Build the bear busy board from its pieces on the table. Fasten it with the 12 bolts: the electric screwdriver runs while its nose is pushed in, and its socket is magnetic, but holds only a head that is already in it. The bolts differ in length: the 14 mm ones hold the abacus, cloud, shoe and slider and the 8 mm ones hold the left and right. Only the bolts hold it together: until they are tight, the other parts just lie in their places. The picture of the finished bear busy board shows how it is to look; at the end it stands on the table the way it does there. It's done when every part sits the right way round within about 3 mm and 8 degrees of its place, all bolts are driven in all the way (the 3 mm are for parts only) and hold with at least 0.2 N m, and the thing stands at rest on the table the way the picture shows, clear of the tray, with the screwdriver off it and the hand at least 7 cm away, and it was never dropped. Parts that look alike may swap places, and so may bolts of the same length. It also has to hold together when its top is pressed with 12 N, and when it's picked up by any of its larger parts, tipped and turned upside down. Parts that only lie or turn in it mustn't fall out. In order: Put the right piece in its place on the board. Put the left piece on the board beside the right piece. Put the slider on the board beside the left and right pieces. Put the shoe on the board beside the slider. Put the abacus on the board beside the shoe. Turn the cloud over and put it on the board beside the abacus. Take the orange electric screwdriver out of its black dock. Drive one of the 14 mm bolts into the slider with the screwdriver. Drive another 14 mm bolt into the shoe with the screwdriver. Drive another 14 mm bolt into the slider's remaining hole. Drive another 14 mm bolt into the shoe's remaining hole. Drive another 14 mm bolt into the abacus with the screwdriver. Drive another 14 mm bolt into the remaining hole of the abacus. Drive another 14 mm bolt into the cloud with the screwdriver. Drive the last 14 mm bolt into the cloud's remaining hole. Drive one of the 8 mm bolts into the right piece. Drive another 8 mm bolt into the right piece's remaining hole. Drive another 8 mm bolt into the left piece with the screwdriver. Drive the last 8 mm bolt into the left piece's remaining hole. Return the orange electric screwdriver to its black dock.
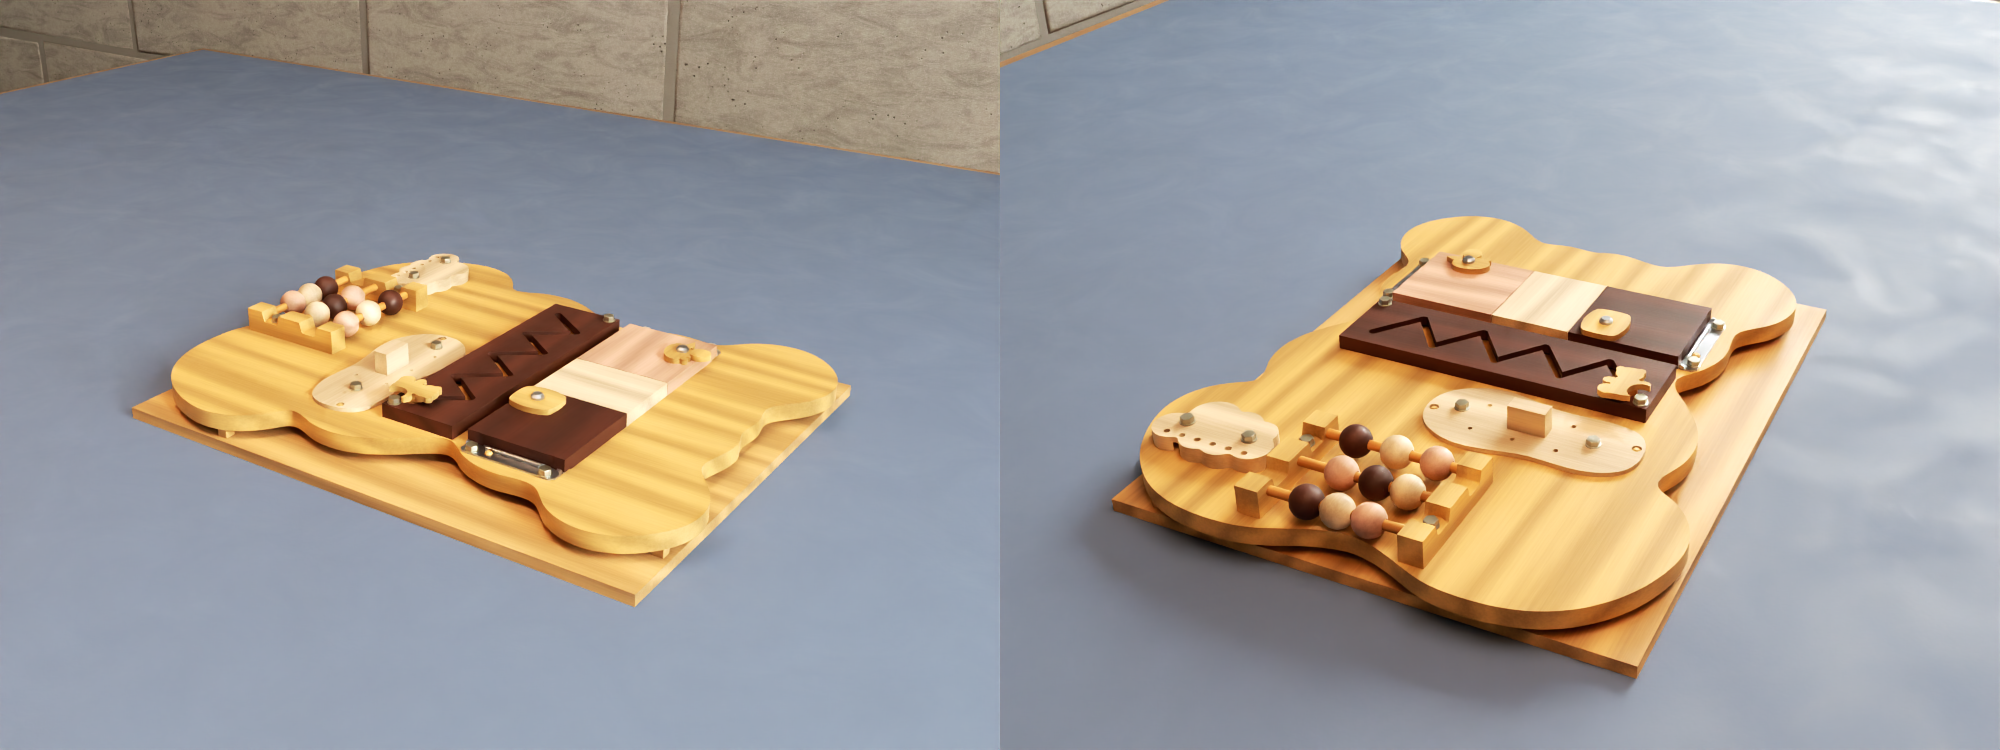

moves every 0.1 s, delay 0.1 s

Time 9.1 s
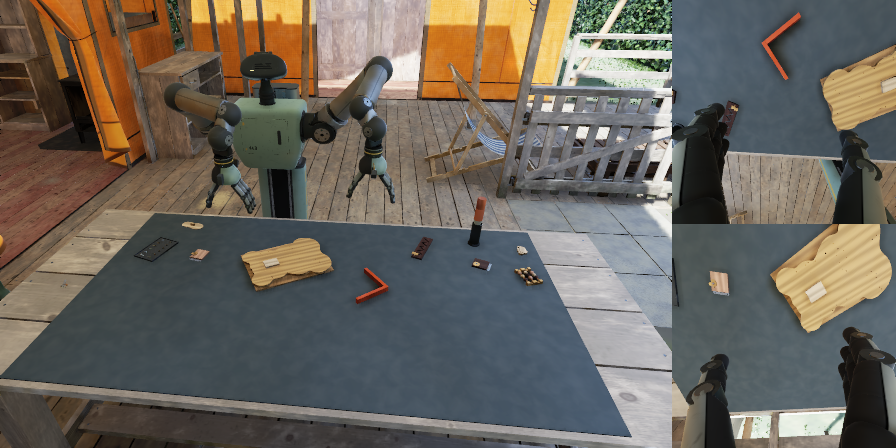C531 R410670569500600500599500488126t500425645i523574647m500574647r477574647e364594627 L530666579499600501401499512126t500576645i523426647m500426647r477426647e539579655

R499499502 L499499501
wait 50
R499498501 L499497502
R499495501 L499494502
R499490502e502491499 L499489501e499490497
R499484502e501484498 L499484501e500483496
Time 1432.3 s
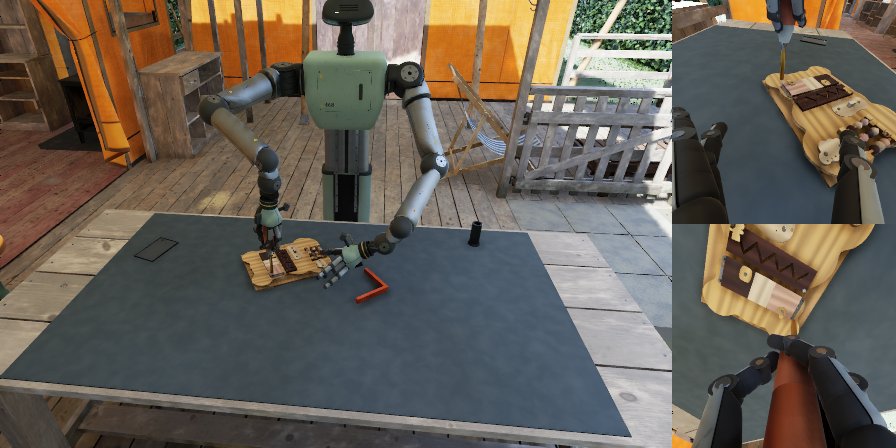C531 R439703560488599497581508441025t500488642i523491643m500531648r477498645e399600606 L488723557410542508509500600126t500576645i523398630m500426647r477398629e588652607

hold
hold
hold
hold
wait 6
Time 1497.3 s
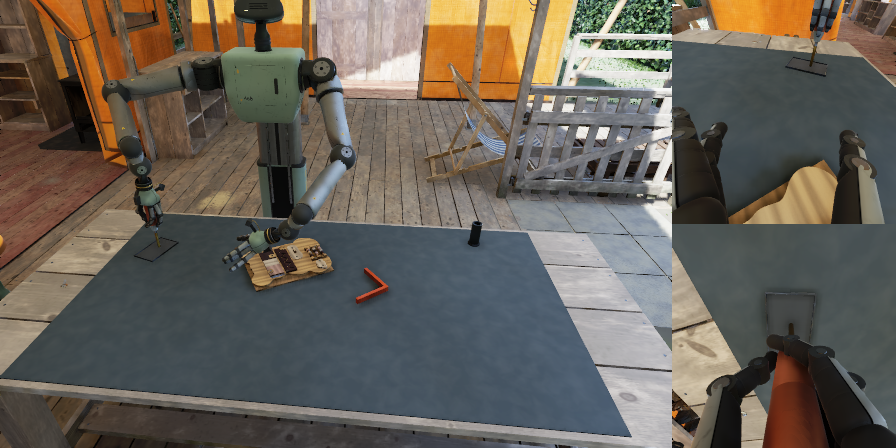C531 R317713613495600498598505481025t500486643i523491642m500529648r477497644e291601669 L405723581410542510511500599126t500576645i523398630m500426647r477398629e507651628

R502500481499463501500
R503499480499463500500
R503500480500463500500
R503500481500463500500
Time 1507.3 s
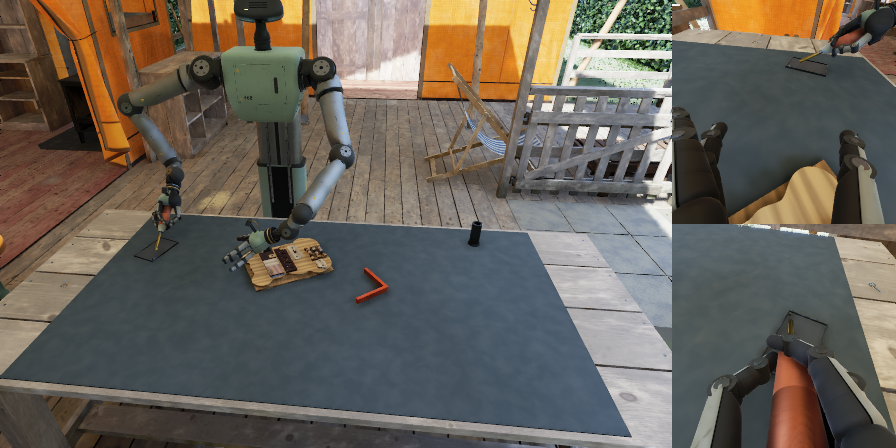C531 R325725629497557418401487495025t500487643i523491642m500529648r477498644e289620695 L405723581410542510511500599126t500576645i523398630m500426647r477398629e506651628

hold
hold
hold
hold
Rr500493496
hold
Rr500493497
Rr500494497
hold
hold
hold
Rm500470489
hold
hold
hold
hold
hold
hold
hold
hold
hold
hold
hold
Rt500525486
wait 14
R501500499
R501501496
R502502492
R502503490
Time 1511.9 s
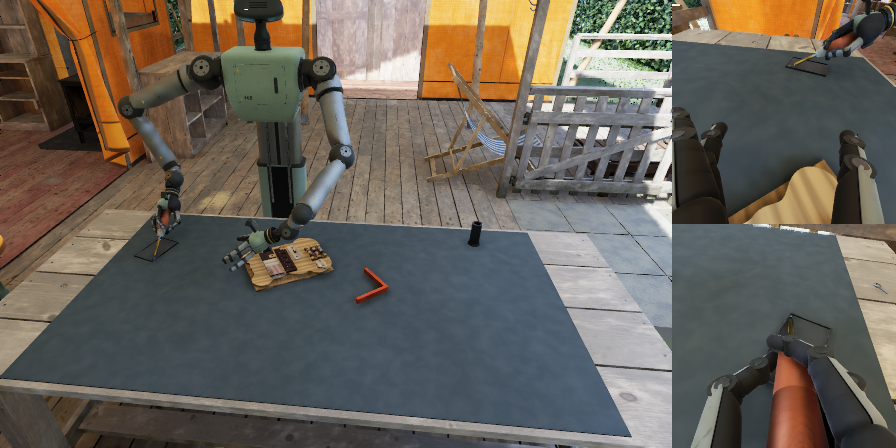C531 R325728624497558418401487494025t500487643i523491642m500529648r477498644e291622692 L405723581410542510511500599126t500576645i523398630m500426647r477398629e506651628

R501501497
R503501498
R503501497
R502500496
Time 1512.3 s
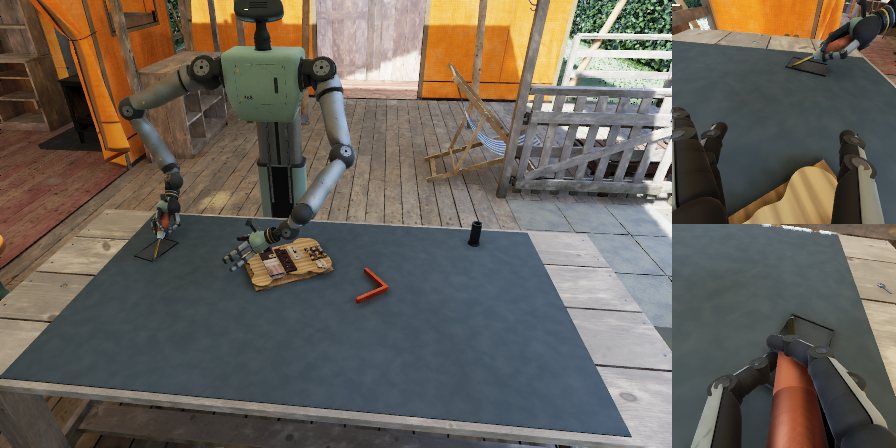C531 R325729622498557418401487494025t500487643i523491642m500529648r477498644e291623691 L405723581410542510511500599126t500576645i523398630m500426647r477398629e506651628

R501500497
R501500499501500500500t500524486
Rm500469489
R501499500
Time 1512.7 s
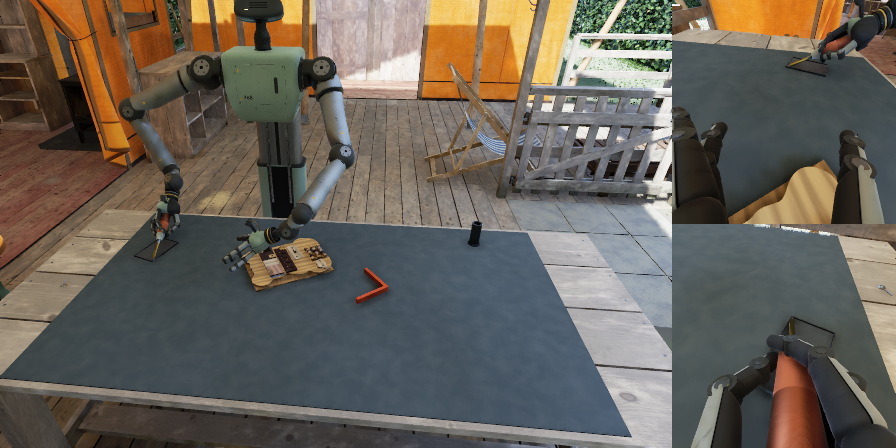C531 R325729621497557418401487494025t500487642i523491642m500529648r477498644e292624691 L405723581410542510511500599126t500576645i523398630m500426647r477398629e506651628

hold
hold
Ri500499499
hold
hold
Ri500499500
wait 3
R501500500501499501500
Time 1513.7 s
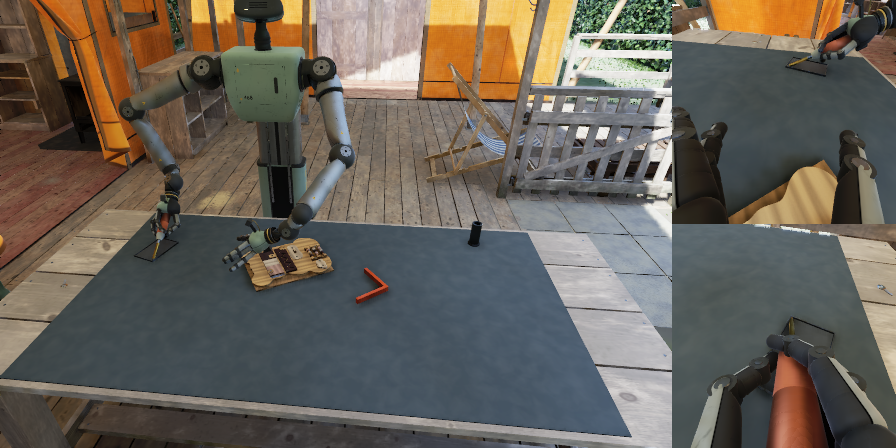C531 R325729621497557418401487494025t500487642i523491643m500529648r477498644e291623691 L405723581410542510511500599126t500576645i523398630m500426647r477398629e506651628

R501501500502496507500
R501501501502493513500
R501501502502491515500
R501501502502491516500
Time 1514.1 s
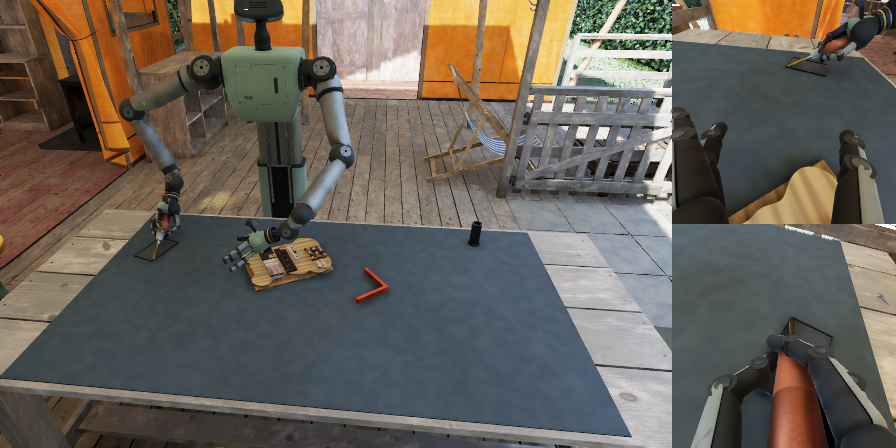C531 R325730621495557418404474487025t500487642i523491643m500529648r477498644e292624691 L405723581410542510511500599126t500576645i523398630m500426647r477398629e506651628

R501501501503491516500
R501501501503491516500
R500500501502490516500
R500501501502490516500
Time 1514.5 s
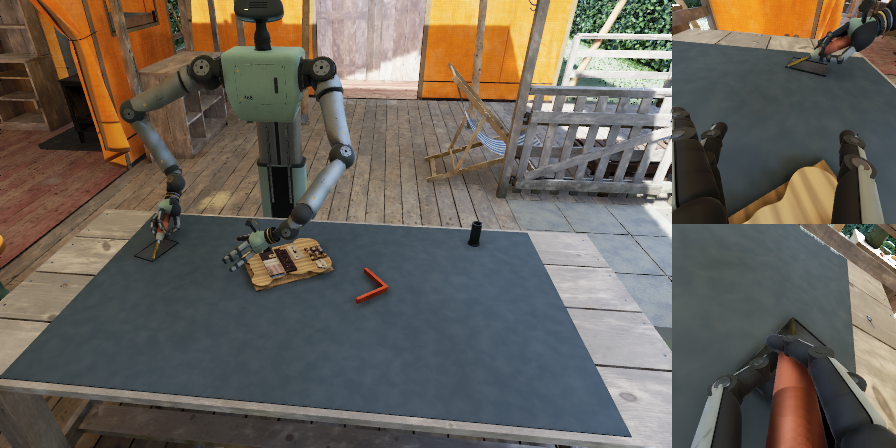C531 R325730621492557418416452474025t500487642i523491643m500530648r477498644e293626690 L405723581410542510511500599126t500576645i523398630m500426647r477398629e506651628

R501501500502491516500
R501500501502491516500
R501500501502491516500i500498499
R500500500502491516500
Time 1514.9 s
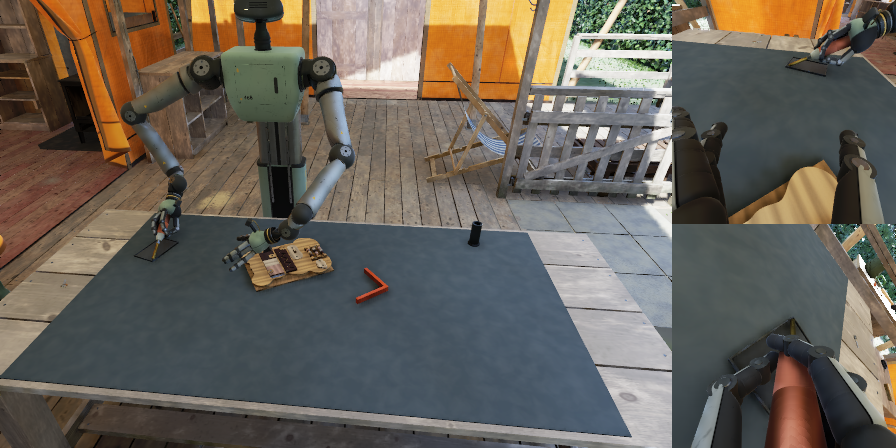C531 R324731621489556418435433463025t500487642i523491643m500530648r477498644e294628689 L405723581410542510511500599126t500576645i523398630m500426647r477398629e506651628

R500500500502491516500
R500500500502490515500
R500500501502490515500
R500500500502492514500
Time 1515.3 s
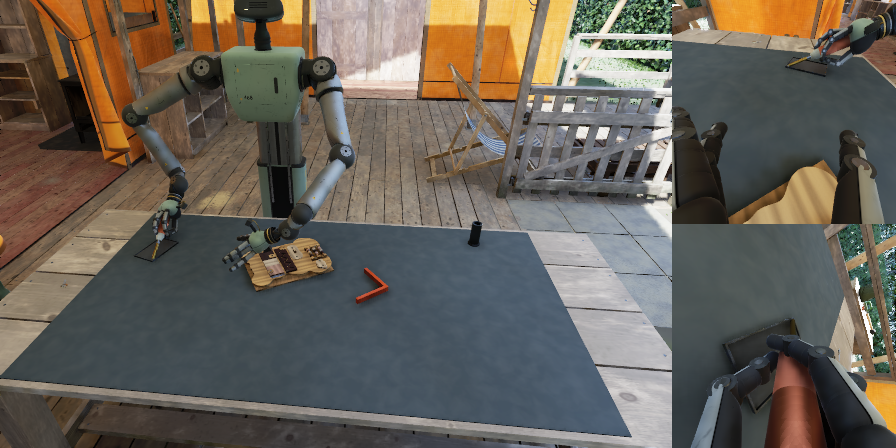C531 R323731621487554417459421455025t500487642i523491643m500530648r477498644e295629688 L405723581410542510511500599126t500576645i523398630m500426647r477398629e506651628

R501499500501499502500
R503499500501505490500
R503499500501508484500
R502499499500509483500
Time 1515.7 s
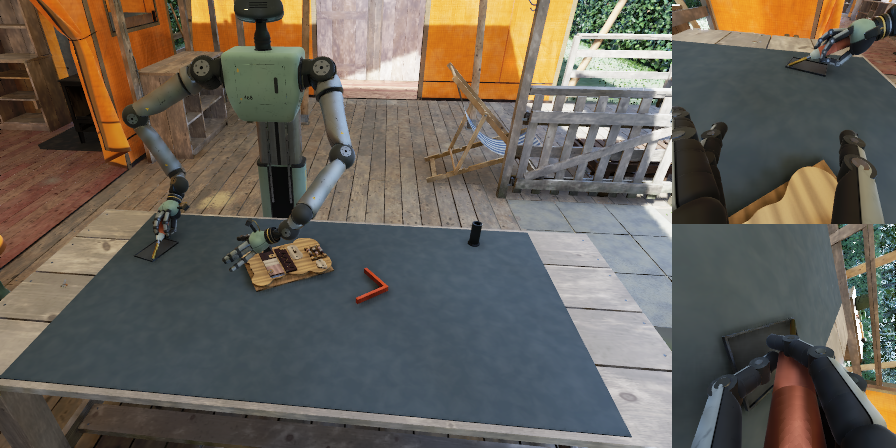C531 R324731621487555417457422455025t500487642i523491643m500530648r477498644e294629689 L405723581410542510511500599126t500576645i523398630m500426647r477398629e506651628

R502499499500508484500
R502498499500508483500
R502498499500509483500
R503498499500509483500
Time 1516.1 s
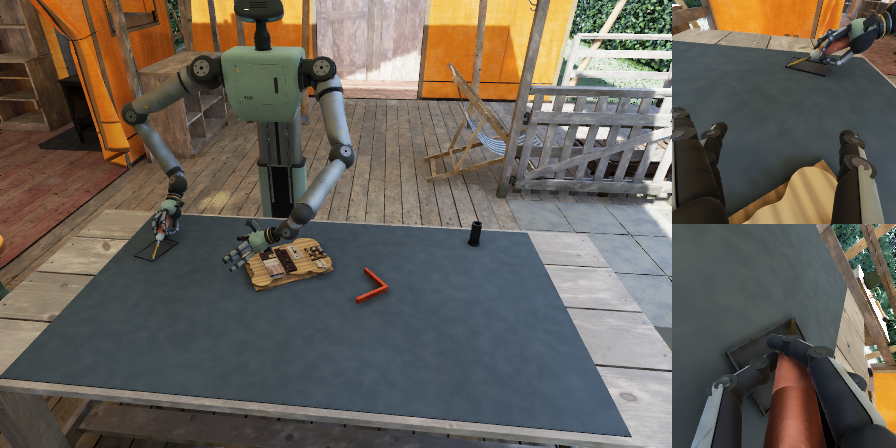C531 R324731621490556418433435464025t500487642i523491643m500530648r477498644e293627691 L405723581410542510511500599126t500576645i523398630m500426647r477398629e506651628

R502498499500509483500
R502498499501509483500
R502499499501508484500
R501499499500508484500
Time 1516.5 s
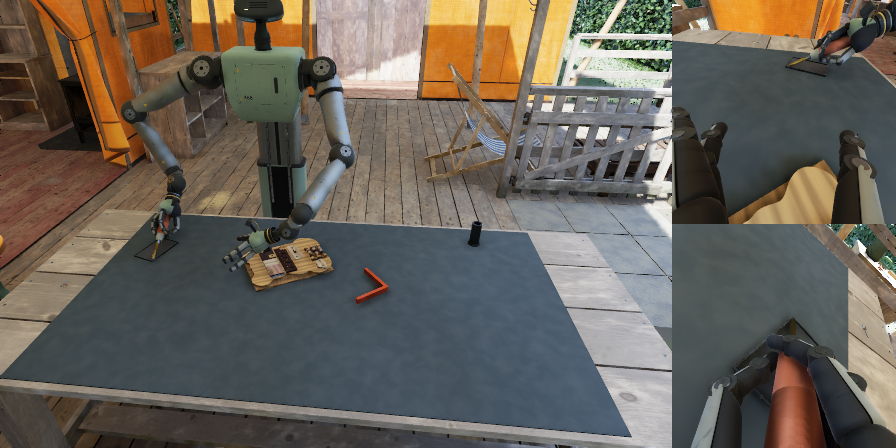C531 R325730620492557418415454475025t500487642i523491642m500530648r477498644e292626692 L405723581410542510511500599126t500576645i523398630m500426647r477398629e506651628

R501499500500509483500t500523487
R501498500501509483500
R501498499501509484500
R501499499501508485500
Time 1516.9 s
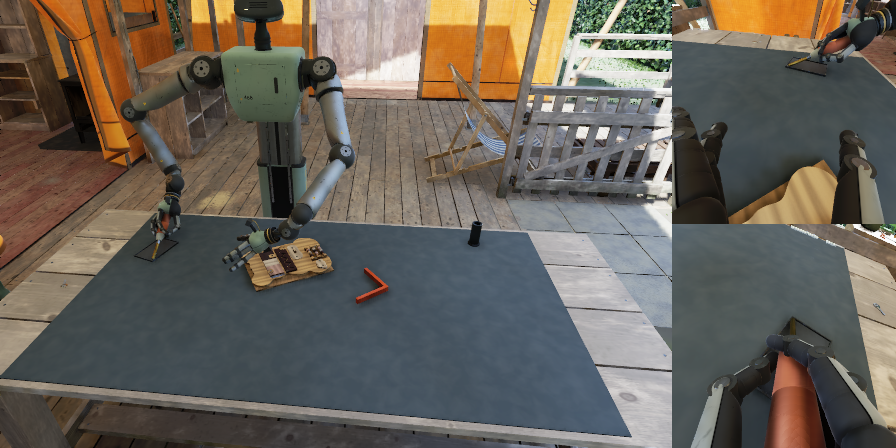C531 R325730620496557418404476488025t500487642i523490642m500530648r477498644e292625694 L405723581410542510511500599126t500576645i523398630m500426647r477398629e506651628

R501499500501505491500
R501499500501501497500
hold
hold
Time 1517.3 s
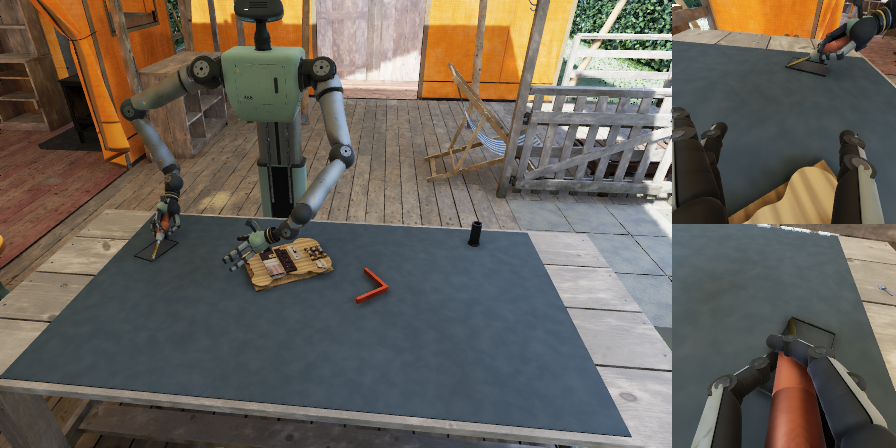C531 R325729620497557418401487494025t500487642i523490642m500530648r477498644e291624694 L405723581410542510511500599126t500576645i523398630m500426647r477398629e506651628

hold
Ri500498499
Rr500494498e507515563
hold
Rr500494497
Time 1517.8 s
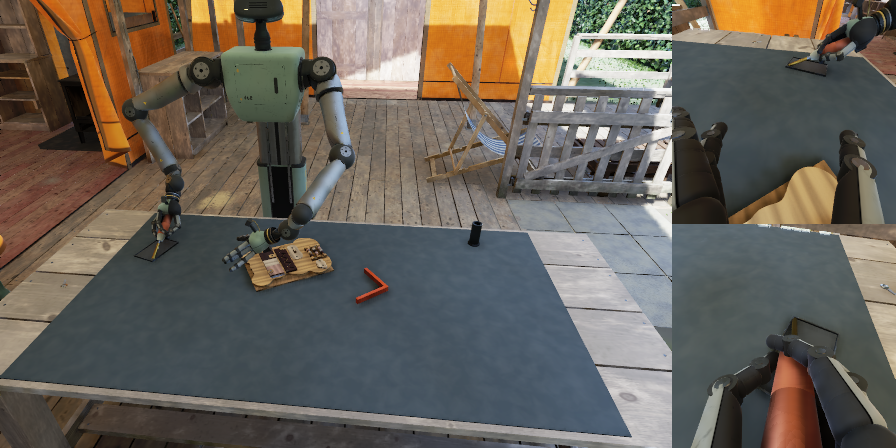C531 R327730620497557418401487495025t500488642i523490642m500531648r477498645e293628701 L405723581410542510511500599126t500576645i523398630m500426647r477398629e506651628

Rm500467489r500493496
hold
Ri500499499r500494497
Rt500524486
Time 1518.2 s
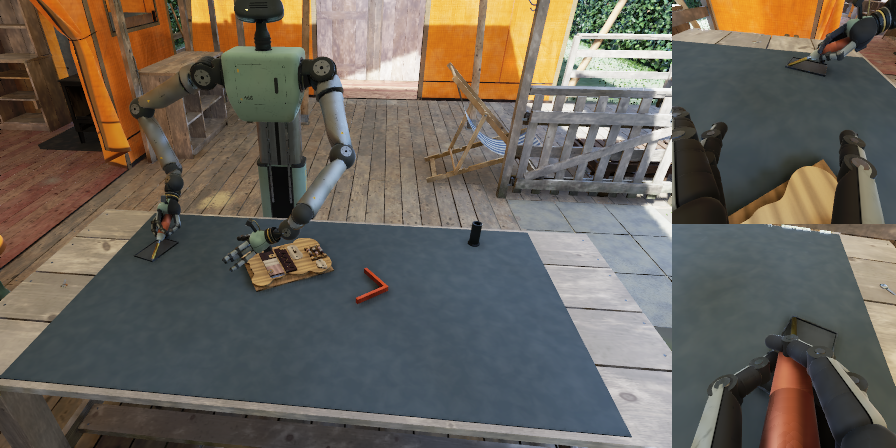C531 R326730620498558418401487494025t500487643i523490642m500530647r477497644e293628710 L405723581410542510511500599126t500576645i523398630m500426647r477398629e506651628

Rr500495498
R500498501
R500495502i500500501
R500493504501500500500r500494497
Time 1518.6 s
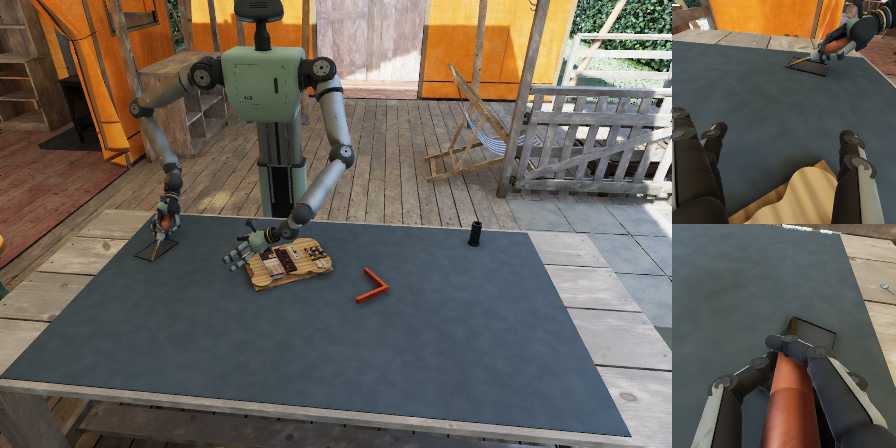C531 R325729620498558418401487494025t500487643i523490642m500530647r477498645e293627710 L405723581410542510511500599126t500576645i523398630m500426647r477398629e506651628

R500489505502500501500
R500484506502499502500i500499499
R500481503504494507500
R499481497507489515500
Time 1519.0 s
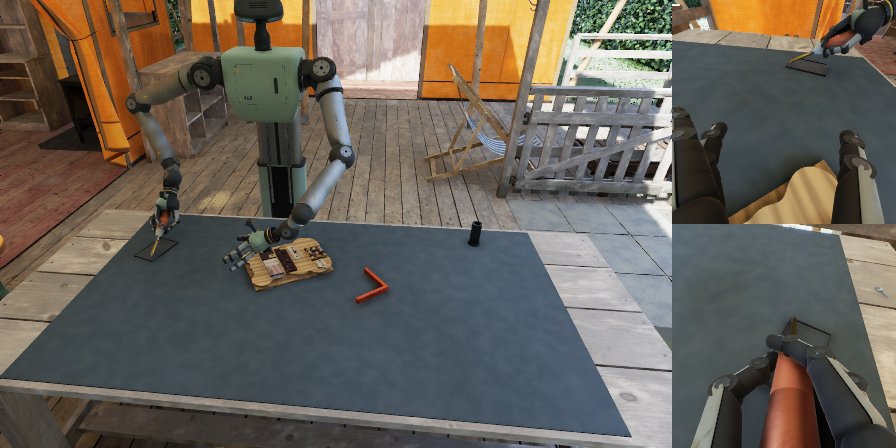C531 R325724622498561421402483489025t500487643i523490642m500530647r477498645e290620710 L405723581410542510511500599126t500576645i523398630m500426647r477398629e506651628

R498481490510483522500
R497483486513478526500
R497483483515474528500
R497483484517471528500
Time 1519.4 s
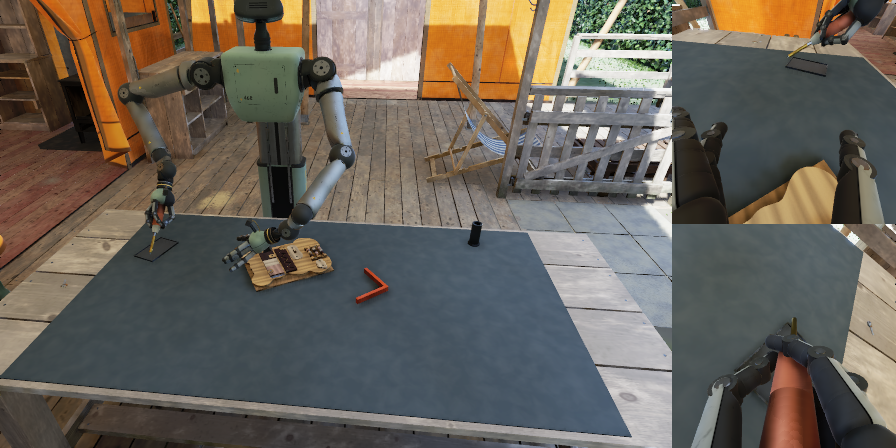C531 R323717616496574433423454455025t500487643i523490642m500530647r477497644e287610705 L405723581410542510511500599126t500576645i523398630m500426647r477398629e506651628

R496483484517469527500
R495484485517469524500
R496484485517469521500
R496483484517468520500
